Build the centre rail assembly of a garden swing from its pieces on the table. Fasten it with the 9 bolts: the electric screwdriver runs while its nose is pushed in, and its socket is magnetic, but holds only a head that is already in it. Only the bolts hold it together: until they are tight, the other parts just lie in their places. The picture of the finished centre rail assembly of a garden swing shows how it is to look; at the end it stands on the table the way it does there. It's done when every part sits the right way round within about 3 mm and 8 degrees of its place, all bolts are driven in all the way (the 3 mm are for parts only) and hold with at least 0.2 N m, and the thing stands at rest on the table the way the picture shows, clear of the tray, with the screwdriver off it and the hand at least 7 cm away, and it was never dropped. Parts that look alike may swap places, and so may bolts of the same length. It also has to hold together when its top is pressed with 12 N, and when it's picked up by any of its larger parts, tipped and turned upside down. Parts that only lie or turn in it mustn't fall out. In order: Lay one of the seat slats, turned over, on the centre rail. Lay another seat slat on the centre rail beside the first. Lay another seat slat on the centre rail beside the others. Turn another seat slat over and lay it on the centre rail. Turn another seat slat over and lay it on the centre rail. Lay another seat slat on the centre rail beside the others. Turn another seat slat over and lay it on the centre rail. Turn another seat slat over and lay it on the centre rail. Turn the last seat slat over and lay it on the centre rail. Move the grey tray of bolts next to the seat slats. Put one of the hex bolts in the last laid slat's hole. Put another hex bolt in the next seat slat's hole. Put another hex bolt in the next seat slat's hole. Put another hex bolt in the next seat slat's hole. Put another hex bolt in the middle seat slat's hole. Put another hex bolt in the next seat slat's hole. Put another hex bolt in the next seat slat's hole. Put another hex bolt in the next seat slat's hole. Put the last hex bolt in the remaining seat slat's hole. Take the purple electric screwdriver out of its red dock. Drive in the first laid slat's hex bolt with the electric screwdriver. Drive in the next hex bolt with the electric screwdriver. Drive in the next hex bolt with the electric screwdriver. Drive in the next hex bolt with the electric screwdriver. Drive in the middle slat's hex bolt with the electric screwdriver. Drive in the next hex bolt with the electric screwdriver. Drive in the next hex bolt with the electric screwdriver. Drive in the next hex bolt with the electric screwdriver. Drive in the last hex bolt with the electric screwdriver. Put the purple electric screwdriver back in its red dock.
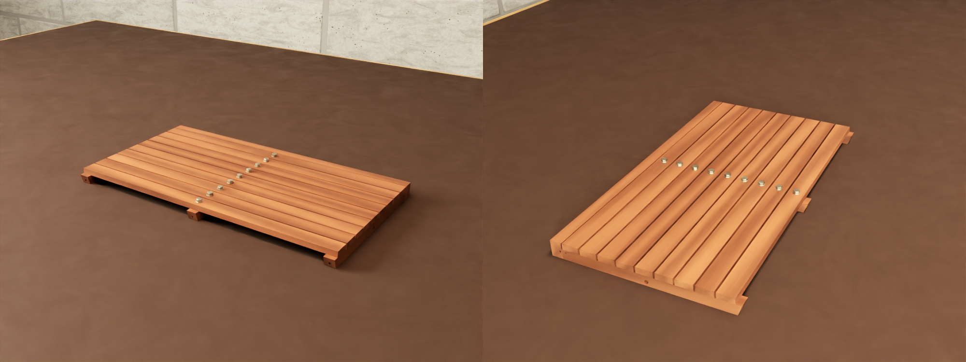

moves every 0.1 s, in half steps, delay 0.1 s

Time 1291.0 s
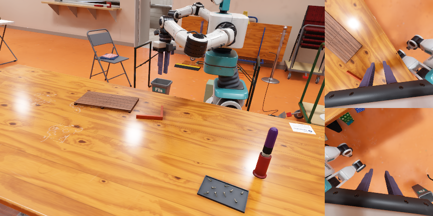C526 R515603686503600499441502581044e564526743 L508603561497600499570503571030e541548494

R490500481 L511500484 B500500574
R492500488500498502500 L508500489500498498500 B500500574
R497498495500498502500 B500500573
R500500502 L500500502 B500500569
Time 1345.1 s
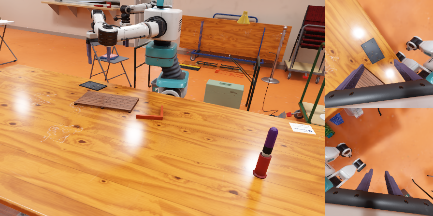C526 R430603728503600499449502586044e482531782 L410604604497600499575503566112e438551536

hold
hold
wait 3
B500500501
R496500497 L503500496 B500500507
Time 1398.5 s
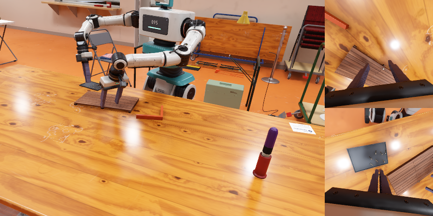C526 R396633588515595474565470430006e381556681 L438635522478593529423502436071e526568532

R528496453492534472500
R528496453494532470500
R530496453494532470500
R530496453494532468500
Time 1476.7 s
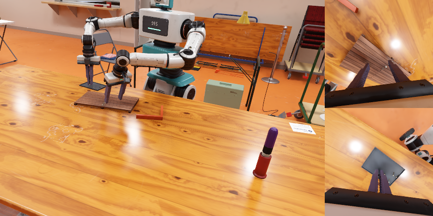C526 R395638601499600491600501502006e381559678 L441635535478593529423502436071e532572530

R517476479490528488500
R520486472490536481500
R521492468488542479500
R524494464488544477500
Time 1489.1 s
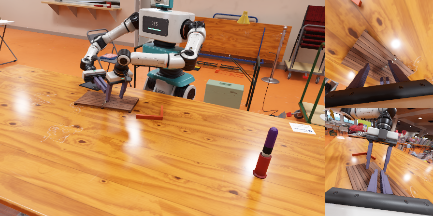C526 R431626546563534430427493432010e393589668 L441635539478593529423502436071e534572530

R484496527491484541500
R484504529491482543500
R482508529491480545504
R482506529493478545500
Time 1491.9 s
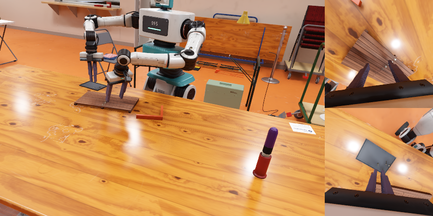C526 R402633594500600491600500497014e381555672 L441635539478593529423502436071e534572530

R497510504502494502500
hold
R500502498
hold
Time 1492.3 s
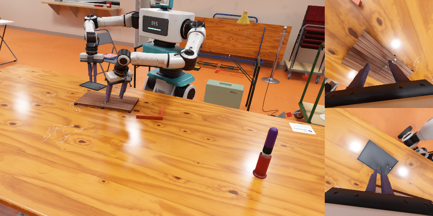C526 R401634595498600492600502501014e381555671 L441635539478593529423502436071e534572530

R500500500
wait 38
R500502502500500500503
R498508510500496500500
R498516518500490500500
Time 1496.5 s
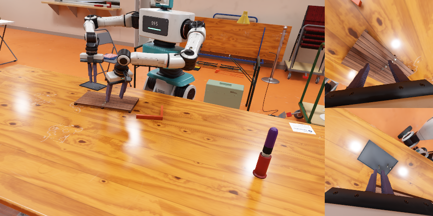C526 R401635595498600492600502502014e381555671 L441635539478593529423502436071e534572530

R499524524500488500496
R499526526500488500500
R498520518500492500500
R498514508500496500500
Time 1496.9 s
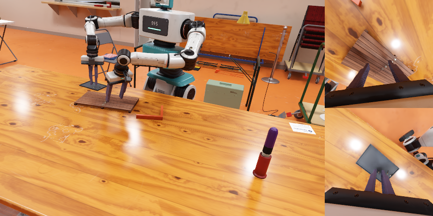C526 R401640600499600492599502510017e381557676 L441635539478593529423502436071e534572530

R499512504500498500505
R500510502
R500510502
R500510500
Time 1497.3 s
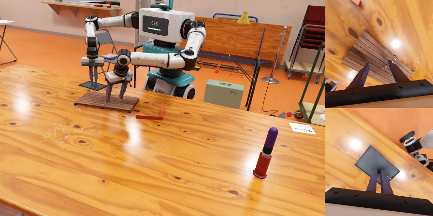C526 R400642601499600492599502511012e381558677 L441635539478593529423502436071e534572530

R500508500
hold
R502504500
R502504500500500500488
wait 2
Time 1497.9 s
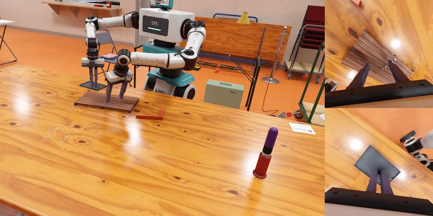C526 R400643601499600492599502511012e381558677 L441635539478593529423502436071e534572530

hold
hold
hold
hold
hold
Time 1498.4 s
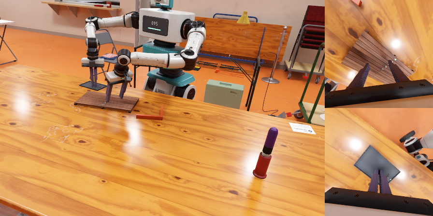C526 R401643601499600492599502512006e381558676 L441635539478593529423502436071e534572530

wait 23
R500500500e499492496
R498486498
R499470496500502498500
R502462492499510496500
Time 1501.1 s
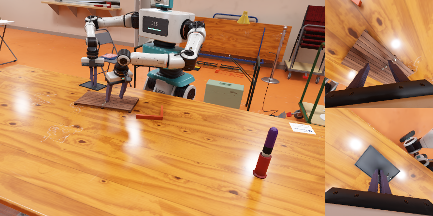C526 R400641601499600492599502511006e381557676 L441635539478593529423502436071e534572530

R507464487495518493500
R512474480490526488500
R517484475489534483500
R521490470488542481500
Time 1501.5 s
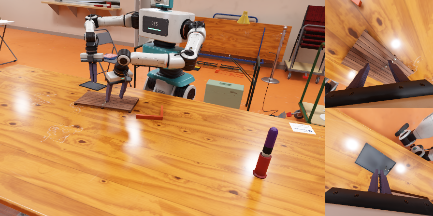C526 R403634597504599487600495495006e381555678 L441635539478593529423502436071e534572530

R521496468488544477500
R523498468489544475500
R521498468489544473500
R521496468491544474500
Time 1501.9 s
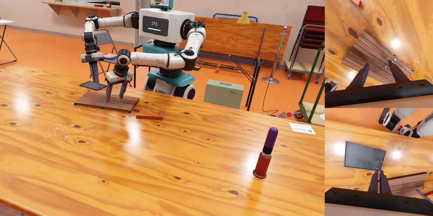C526 R407633590515596475590476463006e381557679 L441635539478593529423502436071e534572530

R521496470494544472500
R521496470494542470500
R523496470494540468500
R521494468497540467500
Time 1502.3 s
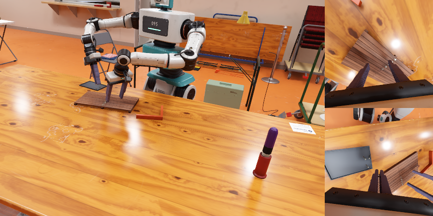C526 R412632582526590464565456438006e382561681 L441635539478593529423502436071e534572530

R521496468497540465500e502510502
R523496468499538465500
R521496470499536463500
R521496468502536462500
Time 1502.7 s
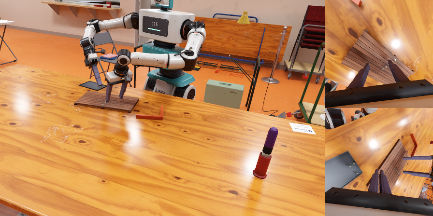C526 R417630575537581454530443424006e382563681 L441635539478593529423502436071e534572530

R519496467502534462500
R521494468502532460500
R523494468505532458500
R521494470505530458500
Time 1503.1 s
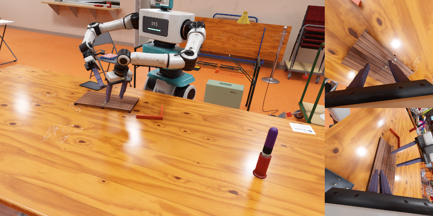C526 R421629568547569445491442419006e383568681 L441635539478593529423502436071e534572530

R521494470505528458500
R519492469507528457500
R517494469509526455500
R519494469507522455500
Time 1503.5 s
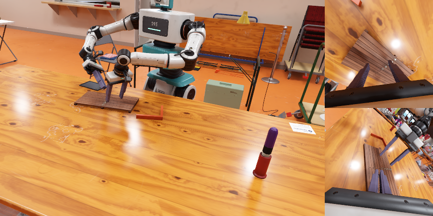C526 R425628561555555437455456422006e385574679 L441635539478593529423502436071e534572530

R520492472509522455500
R520492472509520455500
R518496471509518455500
R518504473508514461500
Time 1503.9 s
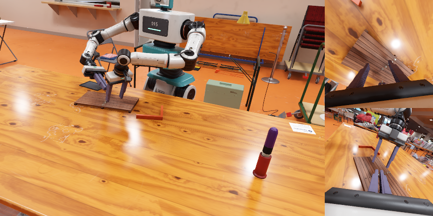C526 R429627554561540432432482429006e388581676 L441635539478593529423502436071e534572530

R517508475506510471500
R516514481504506482500
R511518484502502490500
R506518489
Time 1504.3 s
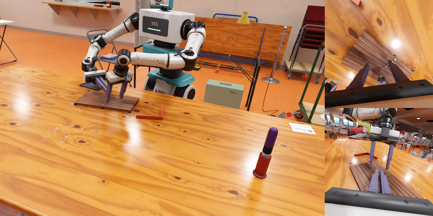C526 R432629549564530429426499433006e392588672 L441635539478593529423502436071e534572530

R505516495
R502512498
R500508500
R500504500
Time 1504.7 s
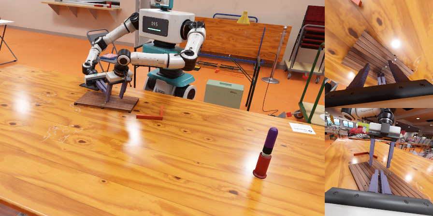C526 R433632548564530429426500433006e394591670 L441635539478593529423502436071e534572530

R500502500
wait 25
R500502500
R500504500
R500504500
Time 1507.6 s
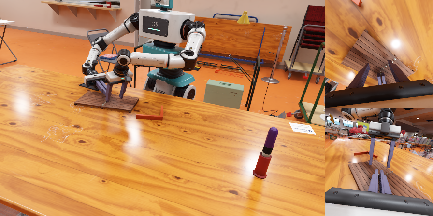C526 R433633548564530429426500433006e394591670 L441635539478593529423502436071e534572530

R500502500
R500504500
hold
R500504500
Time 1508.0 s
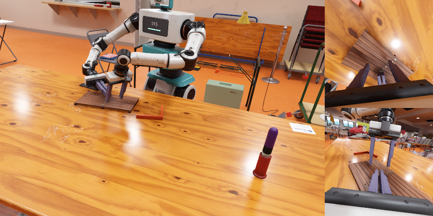C526 R433634548564530429426500433006e395592670 L441635539478593529423502436071e534572530

R500506500
R500506500
R500504500
R500504500
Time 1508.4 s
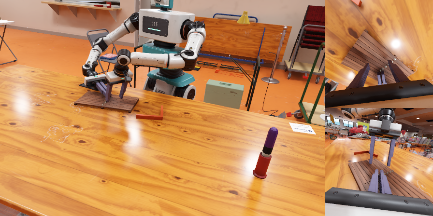C526 R433635548564530429426500433006e395592669 L441635539478593529423502436071e534572530

hold
hold
hold
hold
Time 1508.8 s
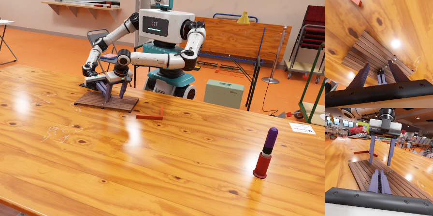C526 R433635548564530429426500433006e395592669 L441635539478593529423502436071e534572530

hold
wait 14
R500502500
R500504498
R500506498
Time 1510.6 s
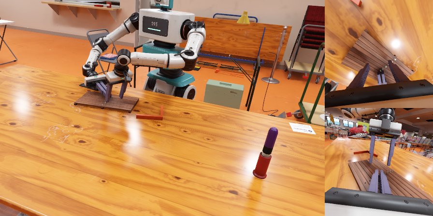C526 R433635548564530429426500433006e395592669 L441635539478593529423502436071e534572530

R502506500
R502506500500502500500
hold
R502502500500500500515
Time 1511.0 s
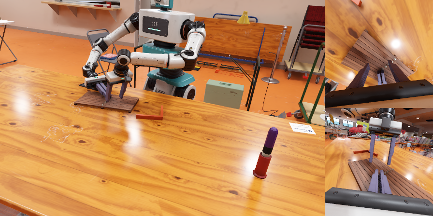C526 R433636548564530429426500433006e396593669 L441635539478593529423502436071e534572530

R502502498500498500504
hold
hold
R500498500
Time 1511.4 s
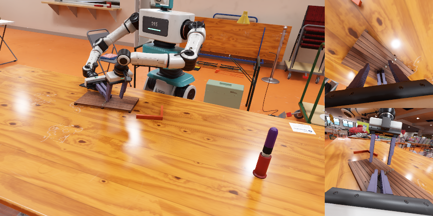C526 R433637548564530429426500433020e396593669 L441635539478593529423502436071e534572530

R498488502
R496480501 L500500502
R495478503e487480505 L501500513
R497476504 L502500521
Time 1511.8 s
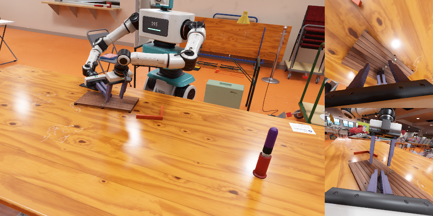C526 R433634548564530429426500433010e395592670 L441635539478593529423502436071e534572530

R500468502502502500500 L502500519
R497466505506502501500 L503500513
R494468511510500502500 L503500507
R490478516516502503500
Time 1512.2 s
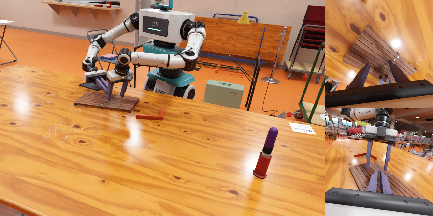C526 R433628549563532429425501434010e391586671 L442635543478593529423502436071e535573530

R485490523523504507500
R481500531529504508500
R479506534533506509500
R480510537535506509500
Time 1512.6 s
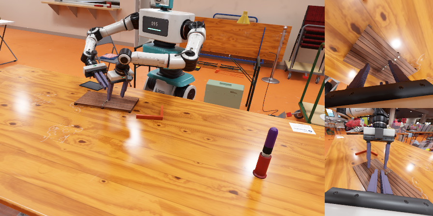C526 R429625554560546434423508436010e385574673 L442635543478593529423502436071e535573530

R480510537533508509500
R478510536533508509500
R477508534532508511500
R479508534532510511500
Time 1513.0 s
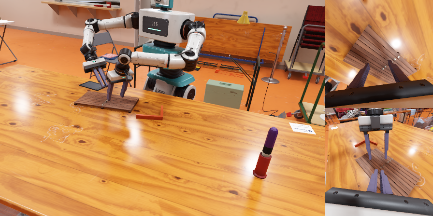C526 R425628563552565445419518445010e382560673 L442635543478593529423502436071e535573530

R478508536532512511500
R478506538532512513500
R478506536532512513500e502448480
R478506536532512513500
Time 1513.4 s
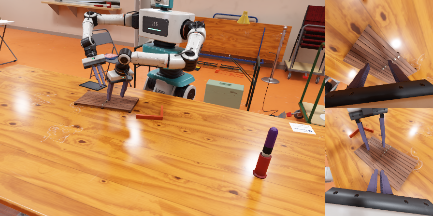C526 R419629571541581459412522457010e381549671 L442635543478593529423502436071e535573530

R476506536530512514500
R476506538529514516500
R475504540529514516500
R478504538529514516500
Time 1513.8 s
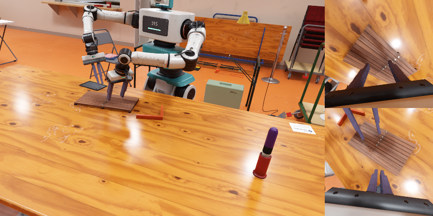C526 R414631579528593475406520472010e382539666 L442635543478593529423502436071e535573530

R476504538529514516500
R476502536527514518500
R478504536525514517500
R481506535523512517500
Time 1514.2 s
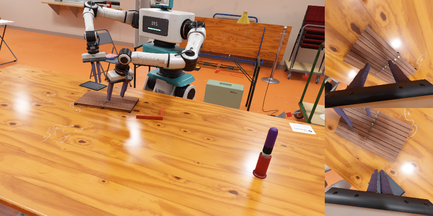C526 R408631588513599494402512486010e384533661 L442635543478593529423502436071e535573530

R484508527518510514500
R490512518512508511500
R494512509507504506500
R497510504
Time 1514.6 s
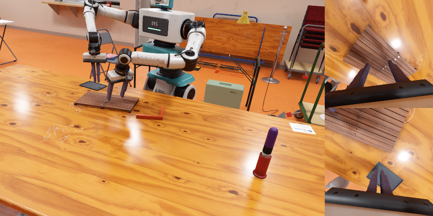C526 R405633594503600506400503495010e386531656 L442635543478593529423502436071e535573530

R500504502502500500500
hold
R500500500
hold
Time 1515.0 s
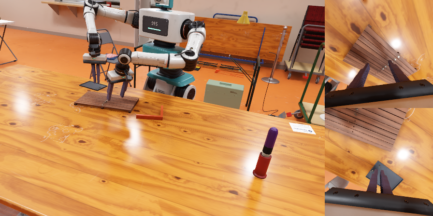C526 R404634595502600508400502496010e386531654 L442635543478593529423502436071e535573530

hold
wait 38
R501512496
R502524490500502500500
R502526490
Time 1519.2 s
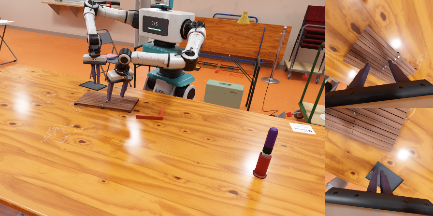C526 R404635595502600508400502496010e386532654 L442635543478593529423502436071e535573530

R500522492
R499516496
R500512500
R500510502
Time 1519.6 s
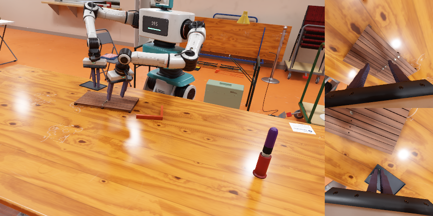C526 R404640593502600508400502496010e387535651 L442635543478593529423502436071e535573530

R500508502
R500508500
R500510500
R500510500
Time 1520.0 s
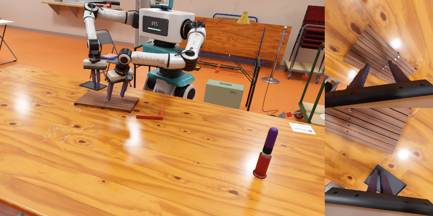C526 R404642593502600508400502497010e387536651 L442635543478593529423502436071e535573530

hold
R500504498
R500504498500500500490
hold
hold
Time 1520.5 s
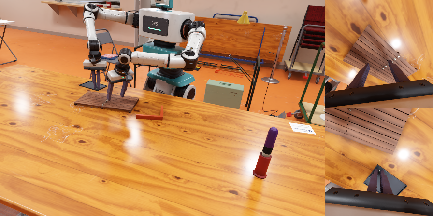C526 R404643593502600508400502497010e387537650 L442635543478593529423502436071e535573530

hold
R498504500
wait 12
R500496500
R500490502
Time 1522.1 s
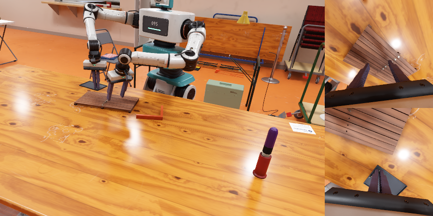C526 R404643593502600508400502496006e387537650 L442635543478593529423502436071e535573530

R498486510
R494488517
R489496524e490504531
R488502528e486518538
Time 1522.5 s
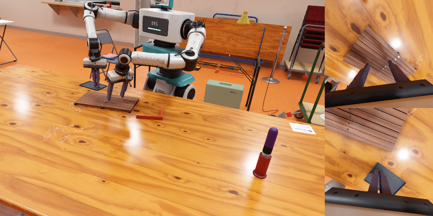C526 R403641596502600508400502496006e386535653 L442635543478593529423502436071e535573530

R491506523
R494508511
R497510504
R498510500
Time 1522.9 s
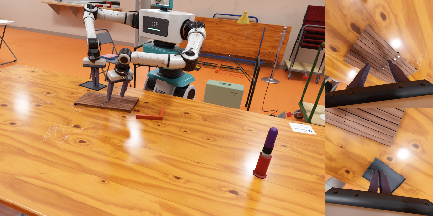C526 R402642600502600508400502497006e384538658 L442635543478593529423502436071e535573530

hold
R500502500500500500514
R500502500500500500504
R500500498
R500500492
